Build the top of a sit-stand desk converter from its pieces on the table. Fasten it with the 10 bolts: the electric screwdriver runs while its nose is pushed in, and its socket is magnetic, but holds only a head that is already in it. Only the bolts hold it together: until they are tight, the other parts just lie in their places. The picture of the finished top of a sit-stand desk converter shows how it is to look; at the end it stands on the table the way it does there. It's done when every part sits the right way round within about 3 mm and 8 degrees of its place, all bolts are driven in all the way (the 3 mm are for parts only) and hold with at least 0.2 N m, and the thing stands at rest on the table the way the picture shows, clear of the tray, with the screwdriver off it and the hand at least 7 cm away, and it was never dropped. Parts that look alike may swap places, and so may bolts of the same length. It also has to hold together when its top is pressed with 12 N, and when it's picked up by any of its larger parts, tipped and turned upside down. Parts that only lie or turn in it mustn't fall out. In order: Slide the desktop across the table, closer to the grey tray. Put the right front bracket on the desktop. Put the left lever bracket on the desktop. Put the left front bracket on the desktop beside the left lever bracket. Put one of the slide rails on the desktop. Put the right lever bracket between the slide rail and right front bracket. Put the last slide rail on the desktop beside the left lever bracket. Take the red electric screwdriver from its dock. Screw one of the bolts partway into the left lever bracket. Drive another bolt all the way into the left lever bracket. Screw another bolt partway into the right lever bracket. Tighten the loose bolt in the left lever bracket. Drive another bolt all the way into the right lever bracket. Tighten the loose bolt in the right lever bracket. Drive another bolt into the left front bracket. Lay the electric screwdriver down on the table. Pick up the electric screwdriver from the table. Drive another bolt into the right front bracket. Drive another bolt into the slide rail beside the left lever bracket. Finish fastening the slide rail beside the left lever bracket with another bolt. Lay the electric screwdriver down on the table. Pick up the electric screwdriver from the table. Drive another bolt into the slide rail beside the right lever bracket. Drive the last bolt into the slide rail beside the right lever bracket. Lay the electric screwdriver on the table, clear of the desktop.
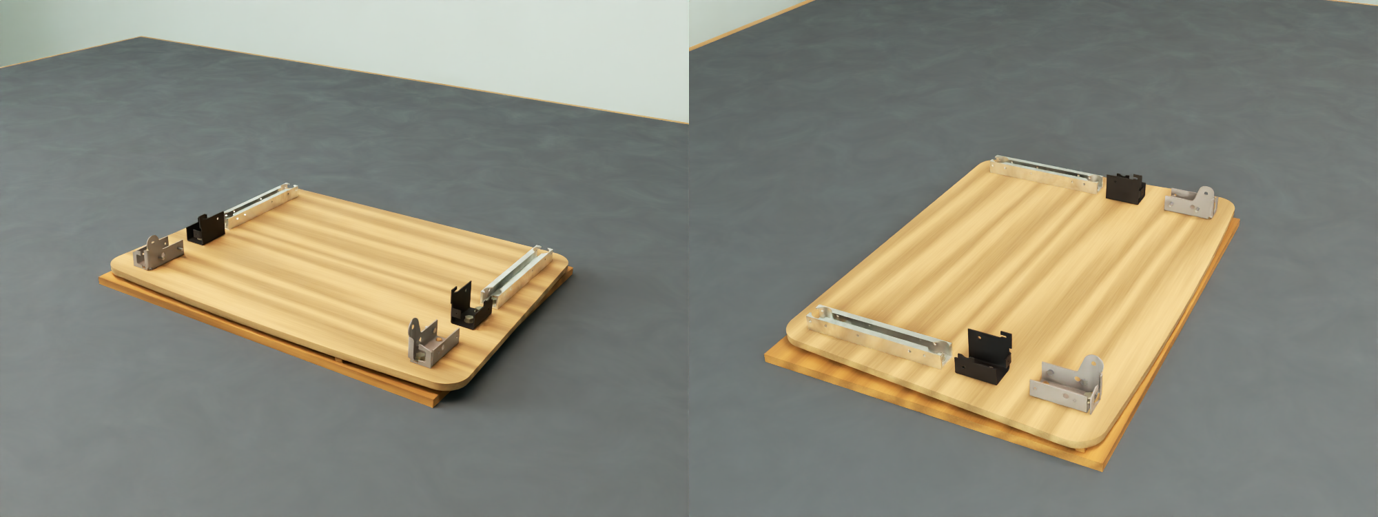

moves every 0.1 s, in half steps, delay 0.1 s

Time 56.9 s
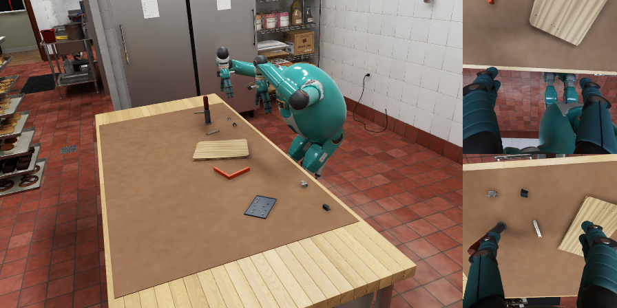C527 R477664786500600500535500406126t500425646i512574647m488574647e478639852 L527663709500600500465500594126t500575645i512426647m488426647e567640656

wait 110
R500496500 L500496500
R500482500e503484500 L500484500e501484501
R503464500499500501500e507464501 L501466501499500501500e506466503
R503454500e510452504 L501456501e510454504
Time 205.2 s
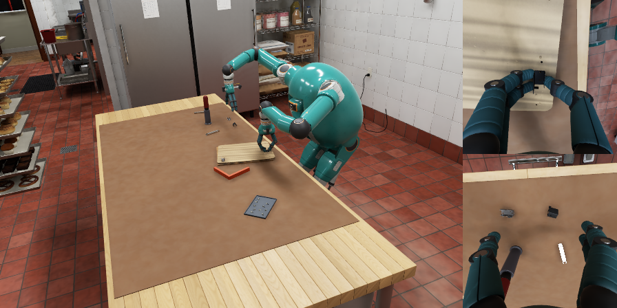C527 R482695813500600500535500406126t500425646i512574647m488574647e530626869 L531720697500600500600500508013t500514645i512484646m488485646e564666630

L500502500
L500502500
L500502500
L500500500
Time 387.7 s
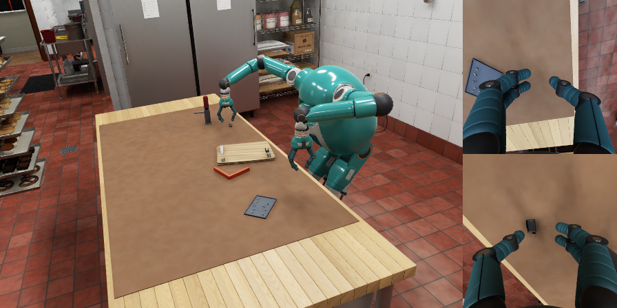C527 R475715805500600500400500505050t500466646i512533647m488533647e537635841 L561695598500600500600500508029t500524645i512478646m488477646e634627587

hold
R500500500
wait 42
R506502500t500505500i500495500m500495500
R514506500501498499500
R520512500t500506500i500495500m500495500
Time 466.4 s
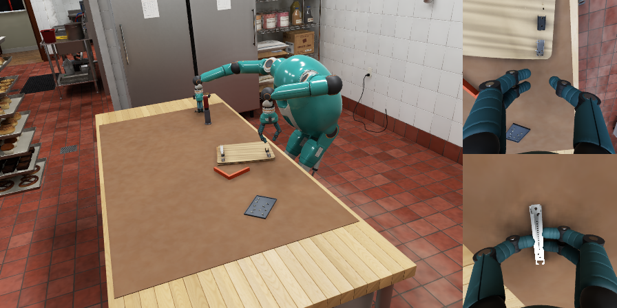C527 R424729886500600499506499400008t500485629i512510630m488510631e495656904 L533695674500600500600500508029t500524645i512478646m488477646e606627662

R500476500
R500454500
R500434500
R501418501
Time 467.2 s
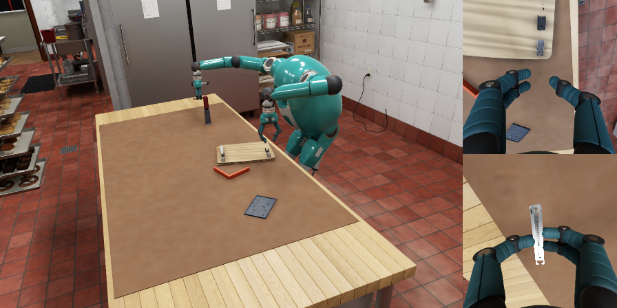C527 R424699886499600499506499400008t500485629i512510630m488510631e496644906 L533695674500600500600500508029t500524645i512478646m488477646e606627662

R500404500
R500408500
R500420500
R500434500
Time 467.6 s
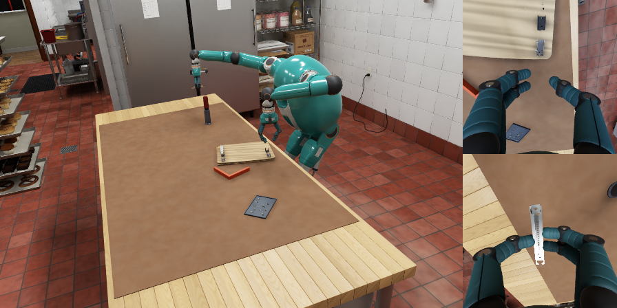C527 R424679886499600499506499400008t500485629i512510630m488510631e495638904 L533695674500600500600500508029t500524645i512478646m488477646e606627662

R499452501
R500468500e494482492
R500484500
hold
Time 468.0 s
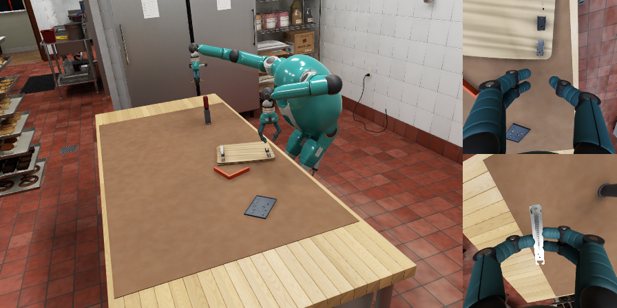C527 R424671886499600499506499400008t500485629i512510630m488510631e494634902 L533695674499600500600501508029t500524645i512478646m488477646e606626662

hold
hold
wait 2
Rm500497498
hold
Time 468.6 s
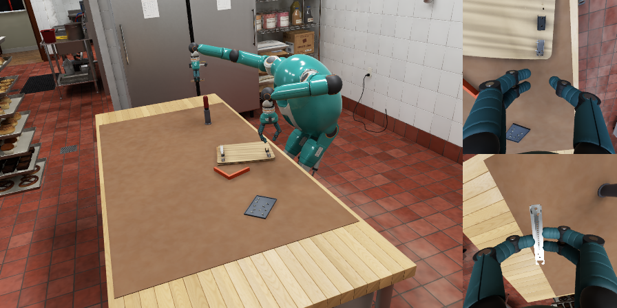C527 R424671886500600499506500400008t500485629i512510630m488510631e494635902 L533695674500600500600500508029t500524645i512478646m488477646e606626662

B500502500
Rm500498499 B500507500
B500512500
B500517500
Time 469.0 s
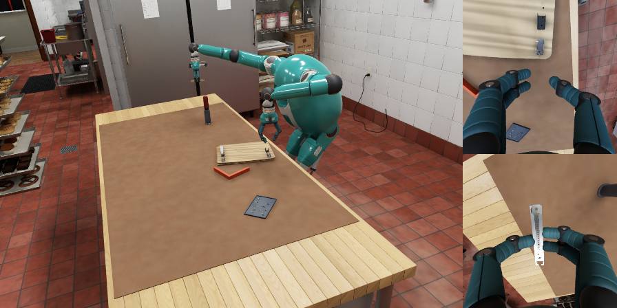C527 R424671885500600499506499400008t500485629i512510630m488510630e495635900 L533695672500600500600500508029t500524645i512478646m488477646e607626659

B500522500
B500526500
B500529500
B500532500
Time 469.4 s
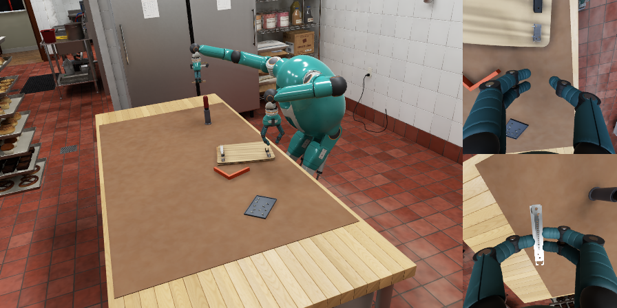C527 R428671875500600499506499400008t500485629i512510630m488510630e498635890 L537695663500600500600500508029t500524645i512478646m488477646e611626649

B500534500
B500536500
B500537500
B500536500
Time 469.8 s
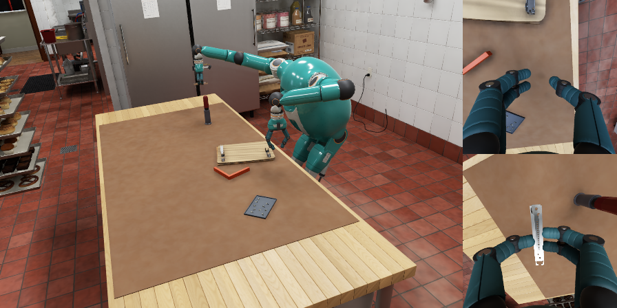C527 R433671861500600499506499400008t500485629i512510630m488510630e504635875 L542695648500600500600500508029t500524645i512478646m488477646e616626634

B500535500
B500533500
B500531501
B500528501
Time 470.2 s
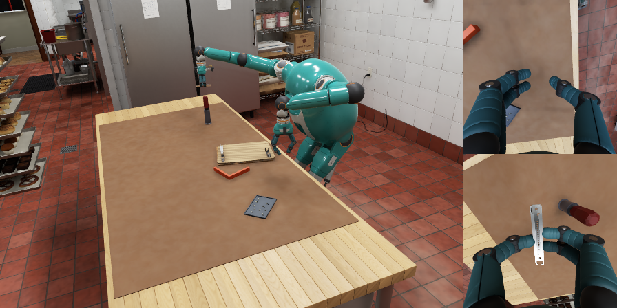C527 R438671846500600500506500400008t500485629i512510630m488510630e509635861 L548695634500600500600500508029t500524645i512478646m488477646e621626621

B500525500
B500521500
B500516500
B500511500
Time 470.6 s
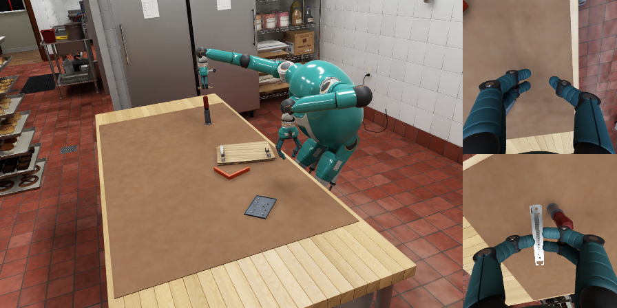C527 R442671836500600500506500400008t500485629i512510630m488510630e512635852 L551695624500600500600500508029t500524645i512478646m488477646e625626612

B500505500
hold
hold
hold
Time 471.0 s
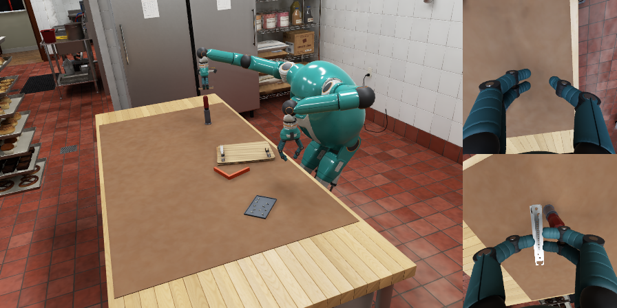C527 R443671835500600500506500400008t500485629i512510630m488510630e512635851 L552695622500600500600500508029t500524645i512478646m488477646e625626611

hold
hold
hold
hold
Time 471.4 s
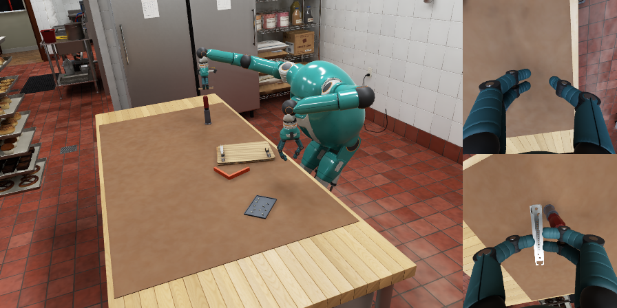C527 R443671835500600499506500400008t500485629i512510630m488510630e512635851 L552695622500600500600500508029t500524645i512478646m488477646e625626611

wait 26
Ri500497499
hold
hold
Ri500498499m500499500
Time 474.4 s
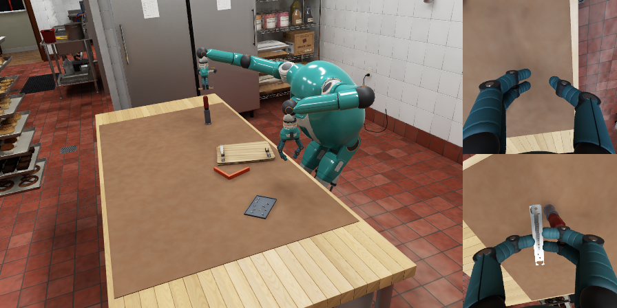C527 R443671835500600499506500400008t500485629i512510631m488510630e512635851 L552695622500600500600500508029t500524645i512478646m488477646e625626611

hold
hold
Rm500498499
hold
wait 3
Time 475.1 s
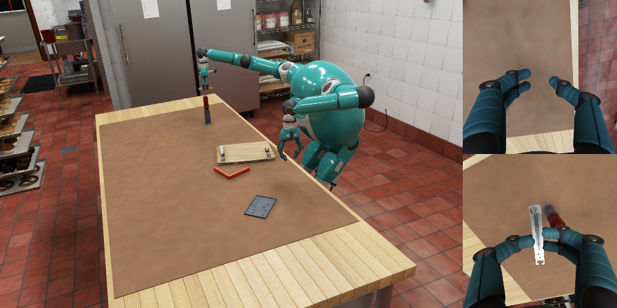C527 R443671835500600499506500400008t500485629i512510631m488510631e512635851 L552695622500600500600500508029t500524645i512478646m488477646e625626611

R503500497
R513504482500506500500
R527510465500514500500
R544518445500522500500
R553522429500528500500
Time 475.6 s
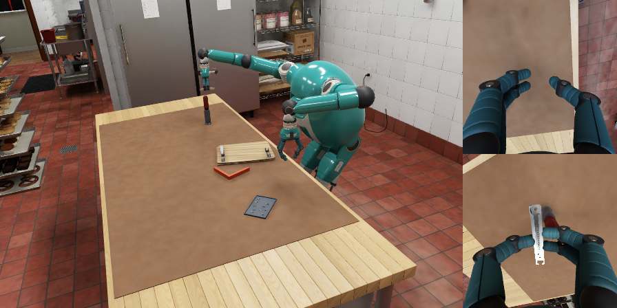C527 R447673829499600500499500400008t500485629i512510631m488510631e515635854 L552695622500600500600500508029t500524645i512478646m488477646e625626611

R559522421499530499500
R560522416499532499500
R560522416499532499500
R560524416499532499500
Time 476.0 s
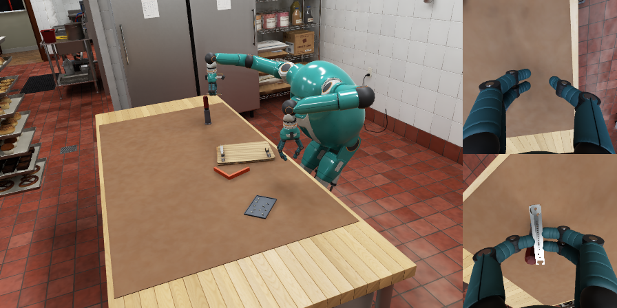C527 R460678812499600500476500403008t500485629i512510631m488510631e517636857 L552695622500600500600500508029t500524645i512478646m488477646e625626611

R559526415499532499500e490506490
R560526413499532499500
R560524413499532499500
R559528415499532499500
